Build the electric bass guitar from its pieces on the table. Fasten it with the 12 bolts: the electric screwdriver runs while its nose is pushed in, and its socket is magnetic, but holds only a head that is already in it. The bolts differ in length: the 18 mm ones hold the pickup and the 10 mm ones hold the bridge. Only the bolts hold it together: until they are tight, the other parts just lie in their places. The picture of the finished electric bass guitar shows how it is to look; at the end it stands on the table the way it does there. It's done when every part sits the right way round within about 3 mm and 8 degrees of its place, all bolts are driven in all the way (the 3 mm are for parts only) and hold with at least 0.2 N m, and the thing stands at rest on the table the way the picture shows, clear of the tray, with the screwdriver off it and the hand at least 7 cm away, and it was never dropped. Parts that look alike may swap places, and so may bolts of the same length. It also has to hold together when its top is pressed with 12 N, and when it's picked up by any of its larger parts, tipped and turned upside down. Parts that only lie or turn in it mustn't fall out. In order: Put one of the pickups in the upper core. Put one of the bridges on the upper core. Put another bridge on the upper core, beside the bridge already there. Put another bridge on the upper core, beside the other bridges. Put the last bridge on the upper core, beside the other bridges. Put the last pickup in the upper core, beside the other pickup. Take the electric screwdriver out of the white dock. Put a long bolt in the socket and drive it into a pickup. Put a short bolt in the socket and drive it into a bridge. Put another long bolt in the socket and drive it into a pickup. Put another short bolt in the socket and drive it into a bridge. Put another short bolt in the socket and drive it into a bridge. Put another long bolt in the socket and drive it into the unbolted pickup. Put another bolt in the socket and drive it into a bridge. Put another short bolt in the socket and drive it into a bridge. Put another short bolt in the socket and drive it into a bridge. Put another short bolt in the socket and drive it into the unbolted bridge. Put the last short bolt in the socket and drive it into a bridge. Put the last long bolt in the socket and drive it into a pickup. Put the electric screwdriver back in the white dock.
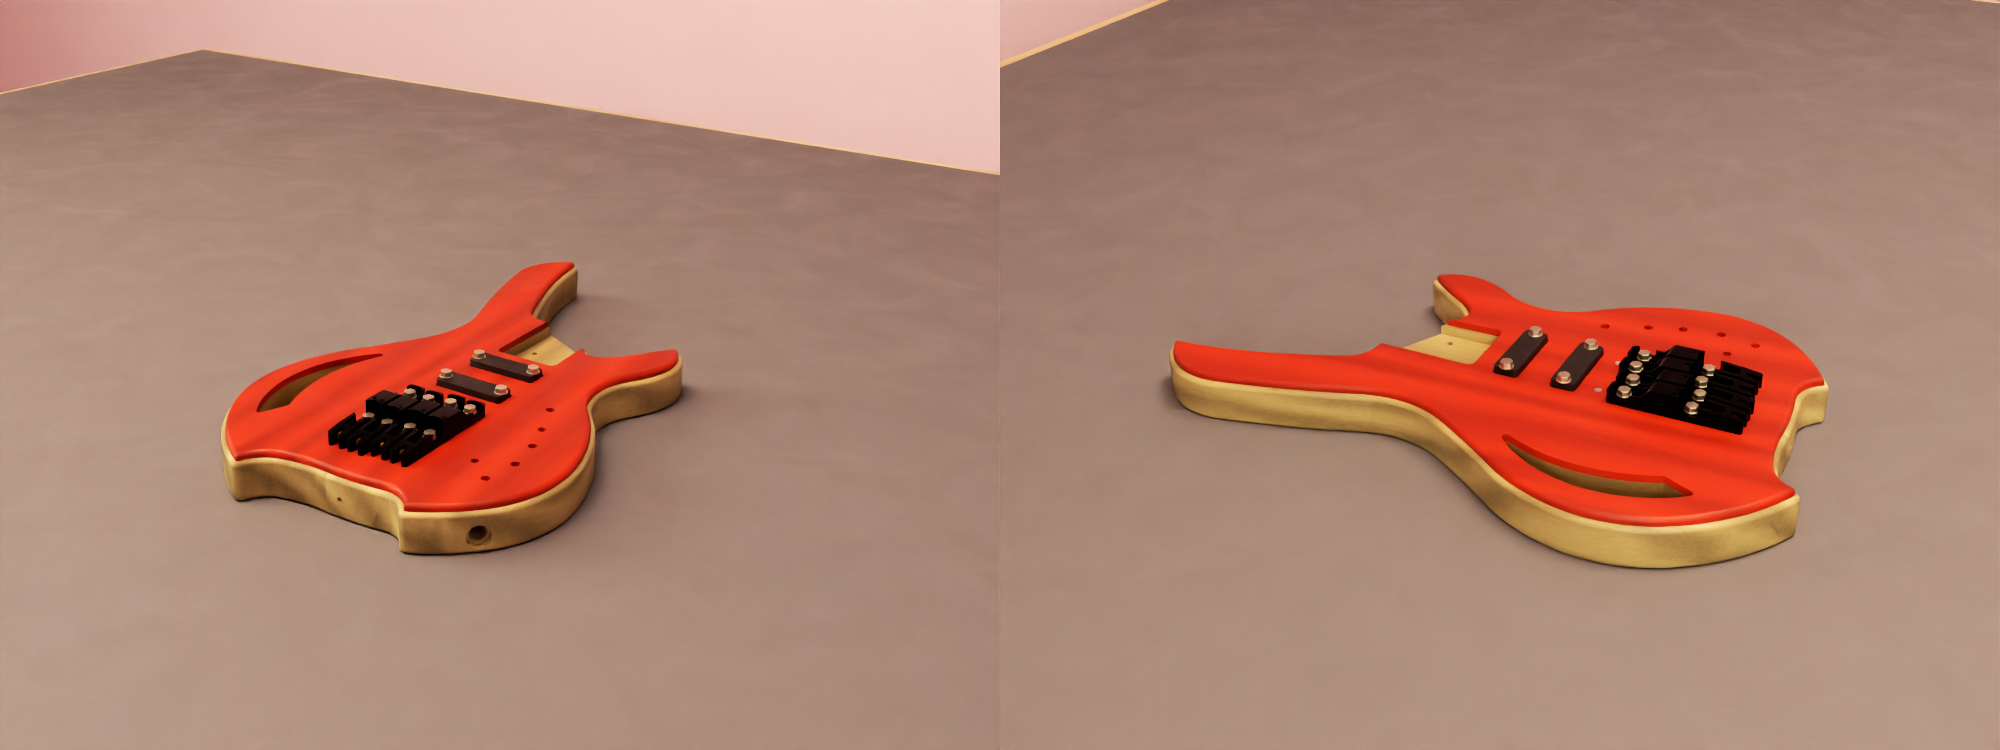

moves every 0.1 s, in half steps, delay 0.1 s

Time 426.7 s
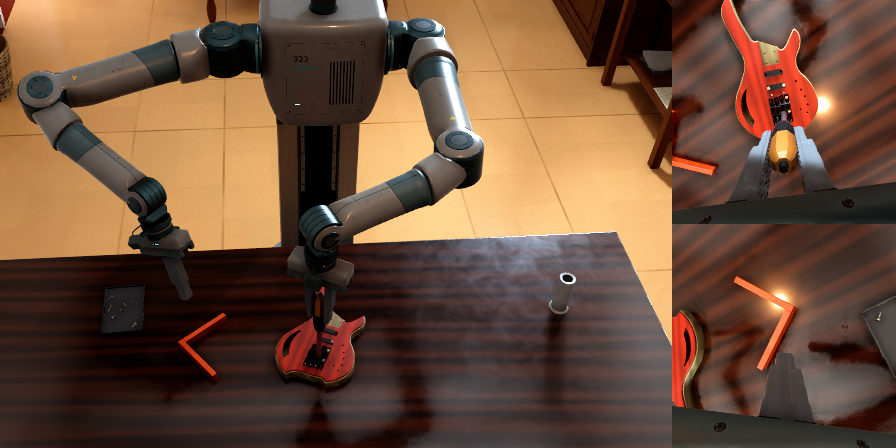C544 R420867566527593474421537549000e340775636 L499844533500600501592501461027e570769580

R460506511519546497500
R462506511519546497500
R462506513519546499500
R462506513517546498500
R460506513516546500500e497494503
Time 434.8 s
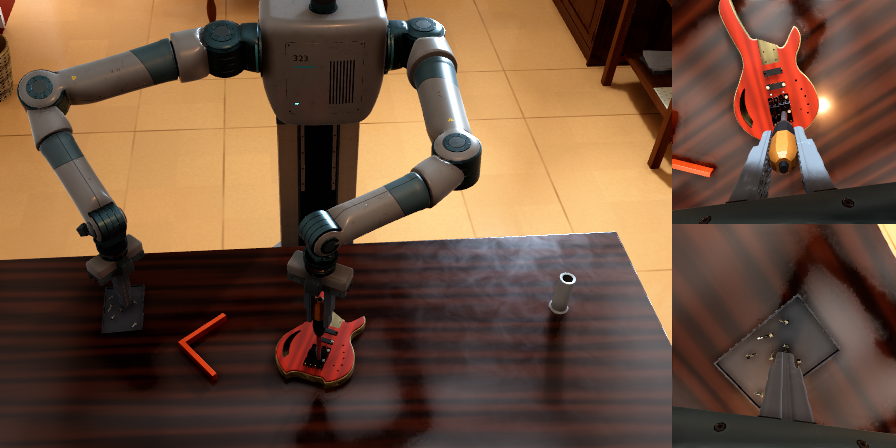C544 R380884576500600500564500577000e339777639 L499846533500600501592501461027e569770580

hold
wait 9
L503498505
L502498507
L504498507
L501498504
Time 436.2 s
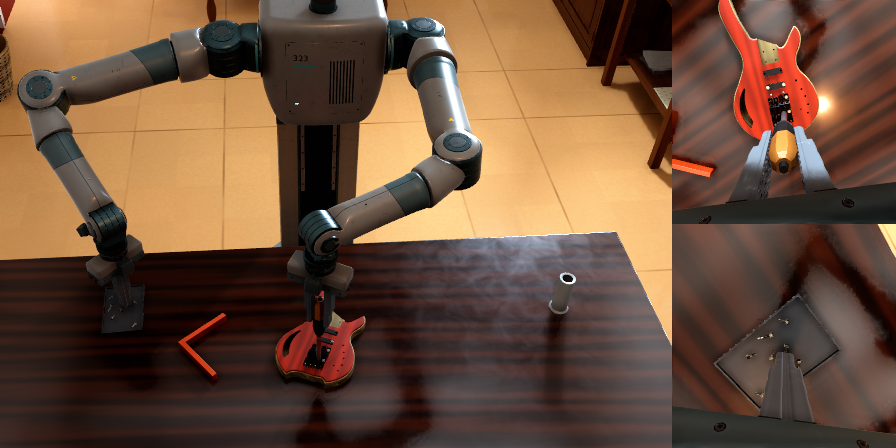C544 R380884576500600500564500577000e339777639 L499846533500600501592501461027e570770580

L498498501
L500496500
L504496501
L505496505
L502496507
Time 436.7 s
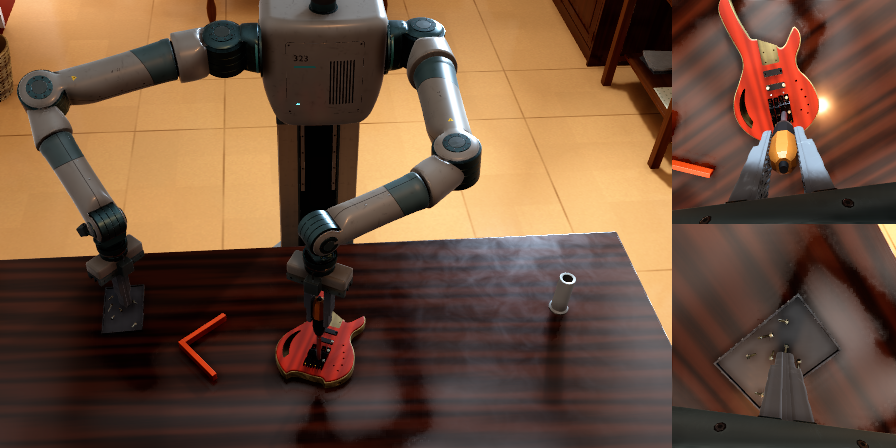C544 R380885576500600500564500577000e339777639 L499847533500600501592501461027e569770580

L501496504
L502496500
hold
L503498503
L503498505
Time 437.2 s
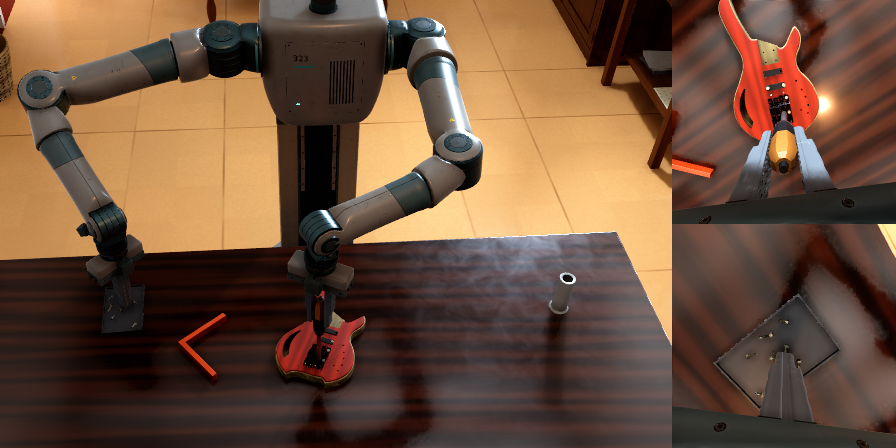C544 R380884576500600500564500577000e339777639 L499847533500600501592501461027e569770580

hold
hold
hold
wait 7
R501498502500502500500 L501500502
R501502504 L501504502
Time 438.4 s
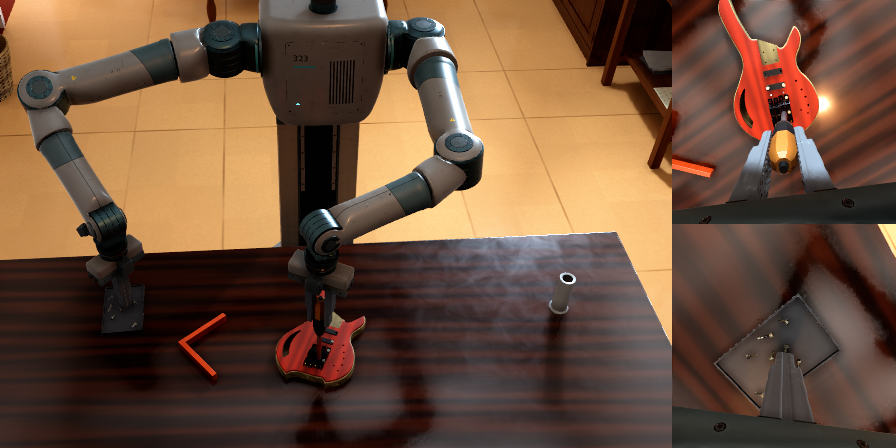C544 R380884576500600500564500577000e339777639 L499847533499600501592501461027e570770580

R501506504 L501508502
R501510504 L501510502
R501510502
L501508502
R500502502
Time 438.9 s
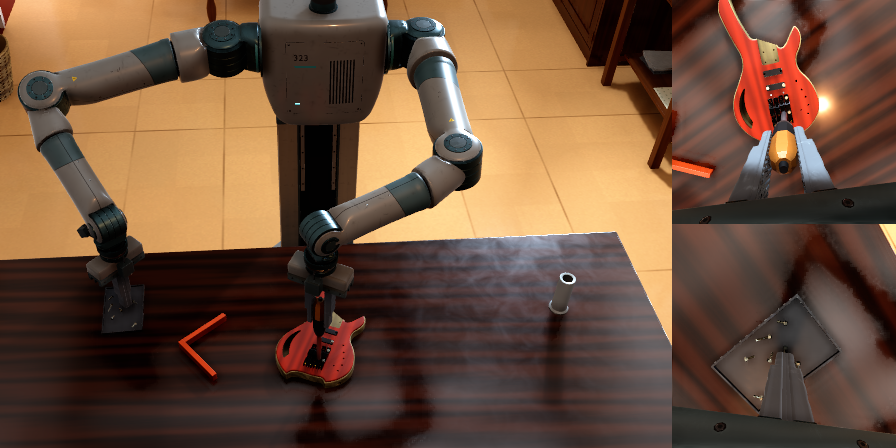C544 R380886576500600500564500577000e340777639 L499847533500600501592501461027e569771580

R497500503
R494500507
R492498506 L501506502
R492498506 L501508502
R494498507
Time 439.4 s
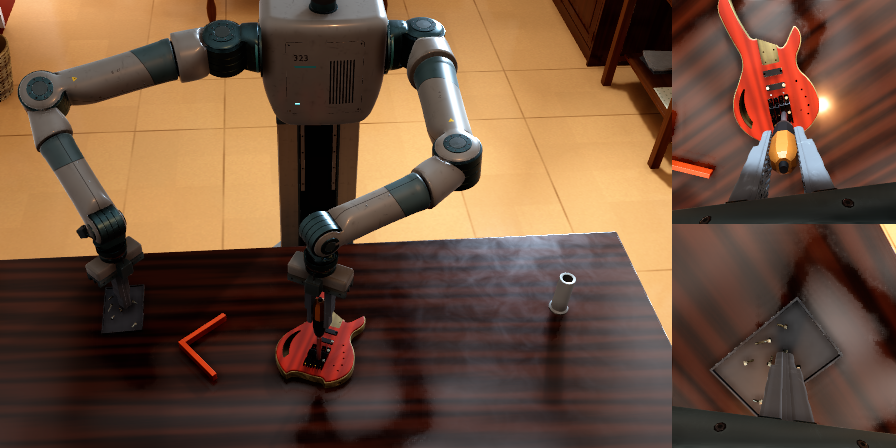C544 R379887577500600500564500577000e339777640 L499848533500600501592501461027e569771580

R496498507
R496498509
R494498509
R494498509
R494498507 L501506502
